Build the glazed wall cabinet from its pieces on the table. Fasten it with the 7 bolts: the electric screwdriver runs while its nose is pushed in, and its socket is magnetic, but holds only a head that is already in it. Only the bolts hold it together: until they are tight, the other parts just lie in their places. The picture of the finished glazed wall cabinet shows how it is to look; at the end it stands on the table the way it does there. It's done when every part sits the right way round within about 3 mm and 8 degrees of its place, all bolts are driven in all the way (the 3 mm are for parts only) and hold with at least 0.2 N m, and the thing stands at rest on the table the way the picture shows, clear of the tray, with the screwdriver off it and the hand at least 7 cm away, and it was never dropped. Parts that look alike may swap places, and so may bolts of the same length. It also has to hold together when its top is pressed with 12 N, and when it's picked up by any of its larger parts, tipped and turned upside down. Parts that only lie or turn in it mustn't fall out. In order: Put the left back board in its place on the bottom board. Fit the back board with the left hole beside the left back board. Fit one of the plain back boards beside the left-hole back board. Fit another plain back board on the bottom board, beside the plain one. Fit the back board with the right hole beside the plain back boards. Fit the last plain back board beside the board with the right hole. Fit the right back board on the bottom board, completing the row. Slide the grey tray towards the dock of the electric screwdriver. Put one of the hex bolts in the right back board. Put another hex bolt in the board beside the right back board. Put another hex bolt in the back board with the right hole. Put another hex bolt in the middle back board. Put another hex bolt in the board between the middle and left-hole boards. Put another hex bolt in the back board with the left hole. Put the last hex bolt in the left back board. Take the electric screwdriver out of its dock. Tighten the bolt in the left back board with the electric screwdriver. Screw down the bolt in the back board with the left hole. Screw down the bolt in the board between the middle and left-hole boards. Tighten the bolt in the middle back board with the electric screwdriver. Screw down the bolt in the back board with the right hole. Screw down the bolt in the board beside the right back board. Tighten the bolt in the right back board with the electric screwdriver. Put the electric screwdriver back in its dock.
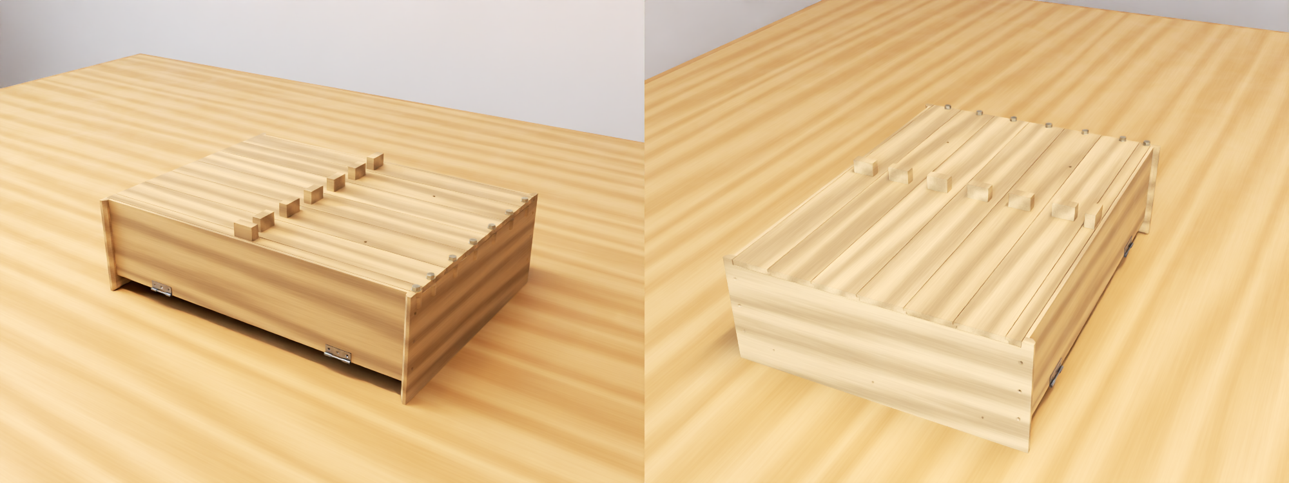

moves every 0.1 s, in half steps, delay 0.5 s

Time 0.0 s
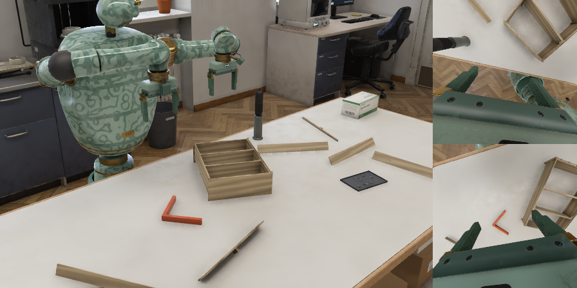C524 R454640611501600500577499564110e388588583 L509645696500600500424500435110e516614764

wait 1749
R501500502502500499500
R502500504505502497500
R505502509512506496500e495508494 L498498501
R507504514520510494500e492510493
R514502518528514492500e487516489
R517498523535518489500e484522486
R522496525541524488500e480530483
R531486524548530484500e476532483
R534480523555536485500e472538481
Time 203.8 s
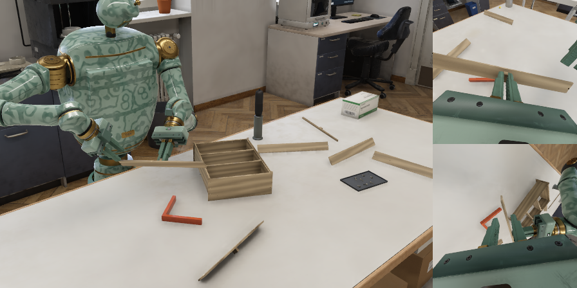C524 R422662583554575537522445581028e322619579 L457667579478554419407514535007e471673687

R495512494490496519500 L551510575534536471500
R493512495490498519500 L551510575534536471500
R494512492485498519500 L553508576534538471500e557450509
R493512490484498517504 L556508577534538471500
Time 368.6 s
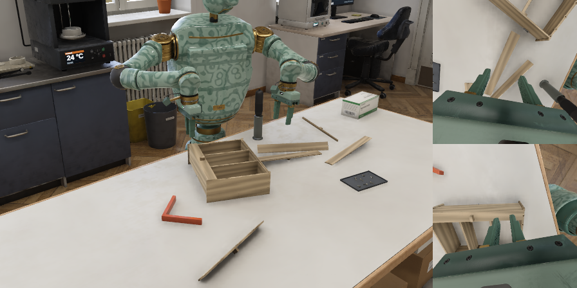C524 R476673650501600500456500590022e410624679 L565669667492600498447497585061e601636730

hold
hold
L500500500500500500506
L500500500500500500506
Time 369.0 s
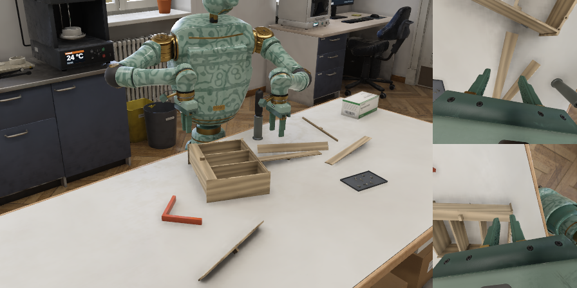C524 R473672656501600501451500587022e405623681 L561679665499600500461500592061e594641728

L500498500500500500497
L501498502
hold
hold
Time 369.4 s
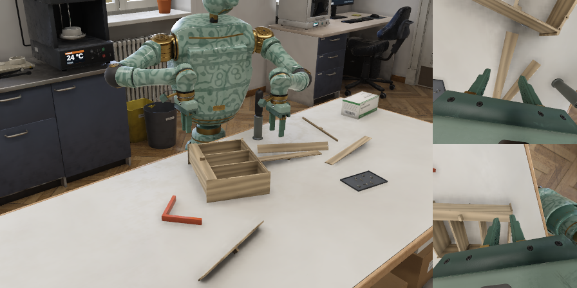C524 R473672656501600501451500587022e405623681 L561679665500600500461500592066e594641728

hold
hold
hold
hold
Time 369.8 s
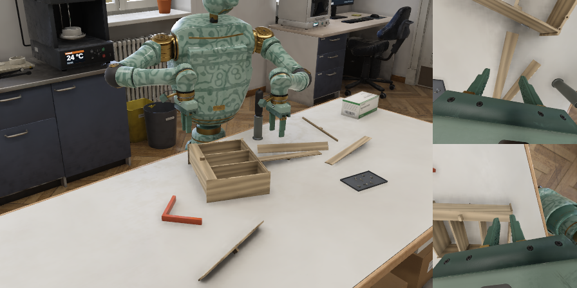C524 R473672656501600501451500587022e405623681 L562679665500600500461500592063e594641728

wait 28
L498500501
L498512501
L501526502
L500548504
L498568505
L497578504e476550519
L496578502
L496570502
L501560502
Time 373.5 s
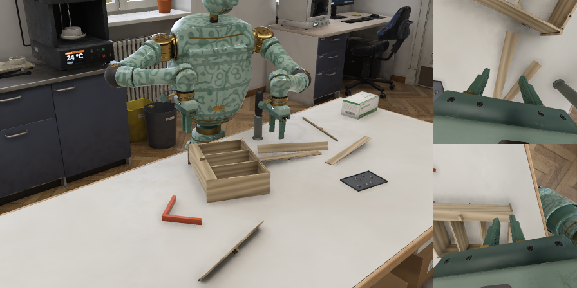C524 R473672656501600501451500587022e405623681 L562682665500600500461500592063e593645729

L501544502
L501530502
L500516500
hold
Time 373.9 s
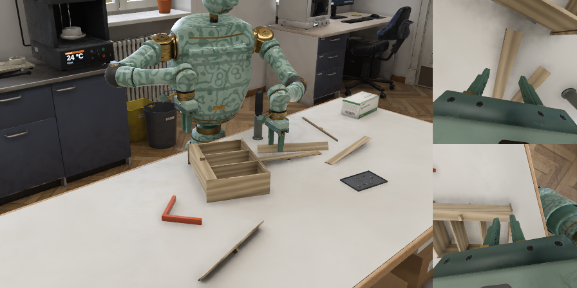C524 R473672656501600501451500587022e405623681 L561697666499600500461499592063e589652732

hold
hold
hold
hold
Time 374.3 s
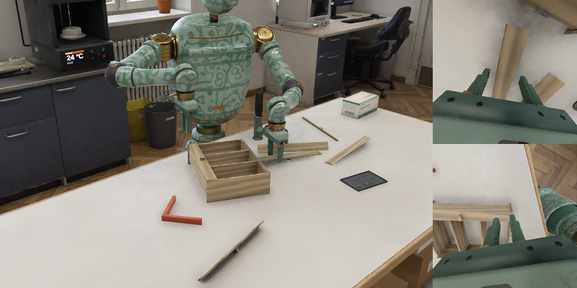C524 R473672656501600501451500587022e405623681 L561708666500600500461500592063e587657734

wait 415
L501500502500500500460
L501500502500500500460
L498498501500500500460
L498498501500500500464
R501498502501500497500 L500494500
R506494503501498493500 L501482502
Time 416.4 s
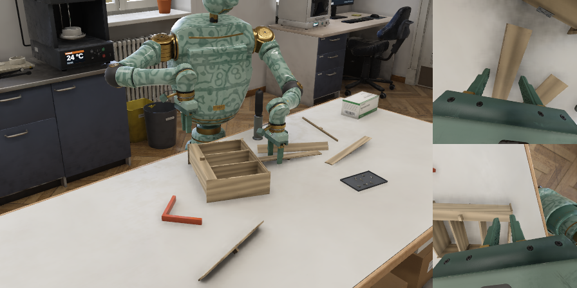C524 R473672656501600501451500587022e405623681 L561708666500600500461500592063e587657734

R513488504500496487505 L501464502
R519484506499494480500 L500442500
R524480508500494473500 L497422499500500504500
R531476511499492467500 L490408498500496513500
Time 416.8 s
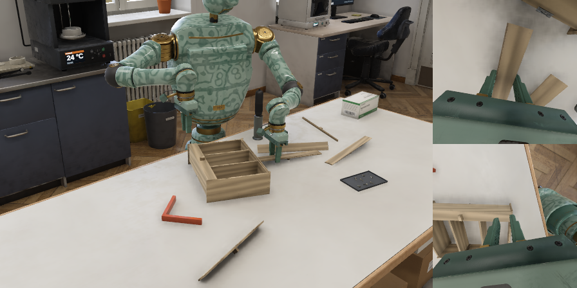C524 R473672656501600501451500587022e405623681 L561708666499600500461500592036e587657734

R536472513498490462500 L486400498501494520500
R539468514499490460500 L484398499502492526500
R539468514500490457500 L484396499501490529500
R539466514500490457500 L480394501501490531500e523456492
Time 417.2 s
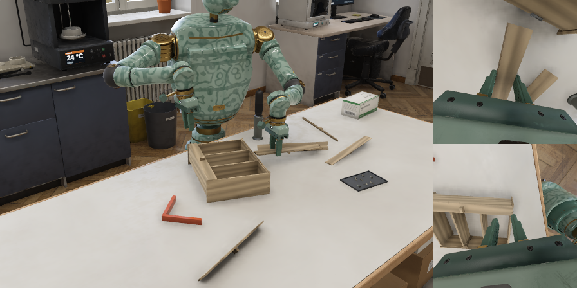C524 R477669657515599501448507585027e402624683 L561697666498600499461500592036e590652732

R538466512500490457505 L478392500501490533500
R536466513500490457500 L477388499501490536500
R535464515500490457500 L476390497501490536500
R535462515500488457500 L477404499501490533500e508470494
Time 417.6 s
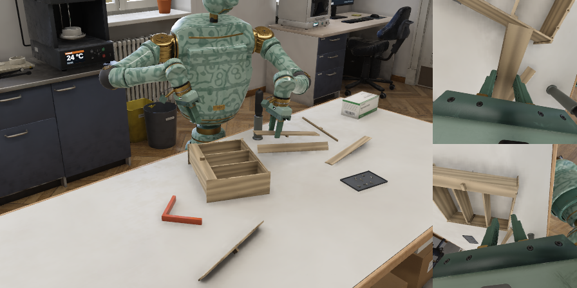C524 R485663660543590502446523581027e397627687 L558675665481598499456493589036e596643730

R537464515499488455500 L477418499502490530500
R537466515499490455500 L479434499501492529500
R537464515500490457500 L484438499500492527500
R537462515500490457504 L480430501502490535500
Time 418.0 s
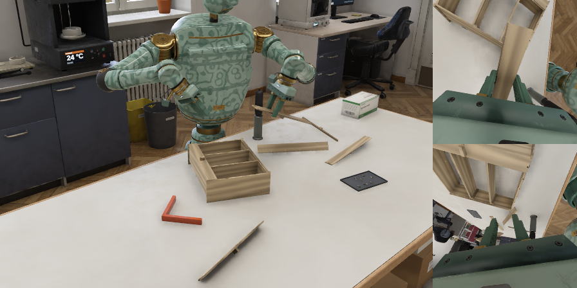C524 R493655662568573506450539577032e393631692 L553652665458591497453481586036e600633728

R534464514498490458500 L475422500503488541500
R532464513498490458500 L475436500503488541500
R534462514500490457500 L475452500502490539500e492528502
R541462517501490459500 L479468499502492535500
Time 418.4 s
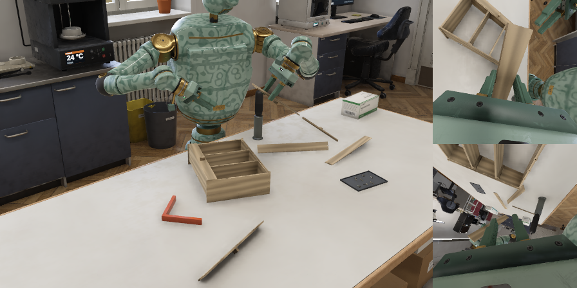C524 R500649665585552511458553574032e392636694 L549639665442581495452471583036e601630727

R545466517499490464500 L481476499503492532500
R547476516500492473500 L477482499505492540500
R549486515501496484503 L472488499505490549500
R548494513 L472502499507490553500
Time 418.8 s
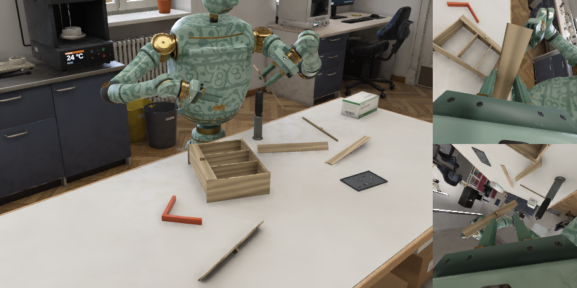C524 R507641667595524518471565570036e395645697 L545625665422563491455456578036e602630728

R542498512499500498495 L477514499508490550500
R531500511 L481516499505492540500
R518498509 L487512500502496526500
R507498505 L492506502502498512500
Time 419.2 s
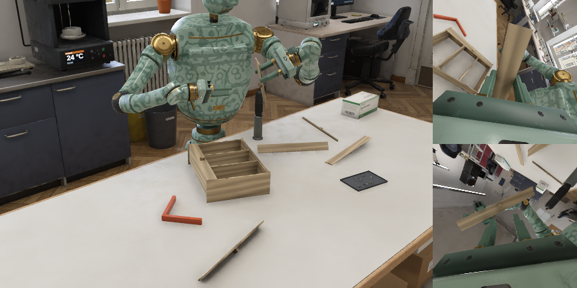C524 R518635671597500524482570569039e408658697 L539620664407535487467440573036e598642730

hold
hold
hold
hold
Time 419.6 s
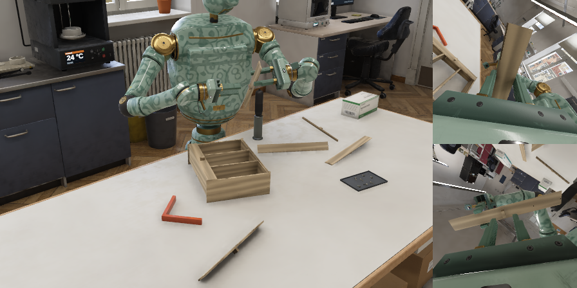C524 R525634673597500524483571569034e413660695 L536622663402509482481430569036e593654735

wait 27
R506498503500500500490e502496495
R516496505
R524496508499500498495
R530496509
R530496509
R525498509
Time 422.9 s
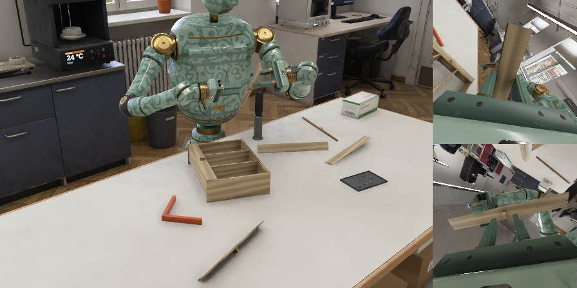C524 R525634673597500524483571569034e413660695 L535623663402506482483429568036e591657736

R517500507
hold
R501498502
R501498502500500500478
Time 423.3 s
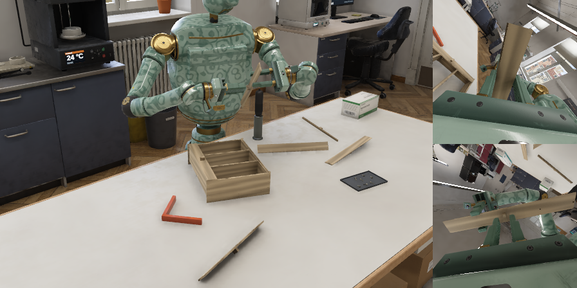C524 R530634674597499524483571568021e417660693 L535623663402506482483429568036e591657736

hold
hold
hold
hold
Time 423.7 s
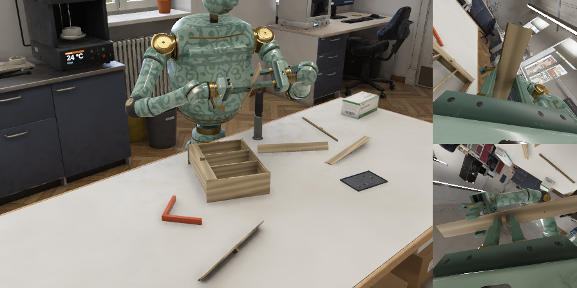C524 R534634675597499524484571568021e420660692 L535623663402506482483429568036e591657736

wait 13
L498500501500500500522
hold
hold
L501498502
hold
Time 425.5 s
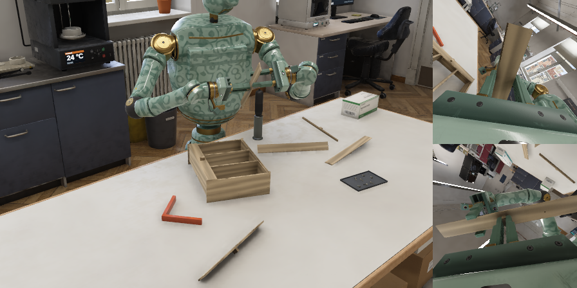C524 R534634675597499524483571569007e420660692 L535623663402506482483429568036e591657736

hold
L503498501
L511498503e498502501
L521498505
L535500507
L548500509
L560496511
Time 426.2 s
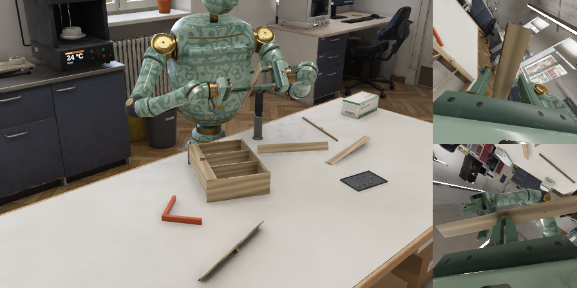C524 R534634675597499524483571569007e420660692 L535623664402506482483429568058e591657736

R496502497499500503500 L558498512499500498503
R491512487502504512500 L543508514502500490500
R483524475503508523500 L527522517505500479495
R477536465505514536500 L524538524507500467500
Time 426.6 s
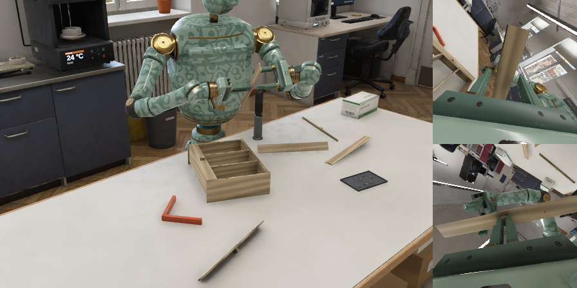C524 R534634675597499524483571569007e420660692 L539623664402506482483429568058e593657737

R470544455506518546500 L532552531508498460500
R462548445507520553500 L543560534511498451500
R456550442506520555500 L547564539513498448495
R453552441507522557500 L548564540512498446500
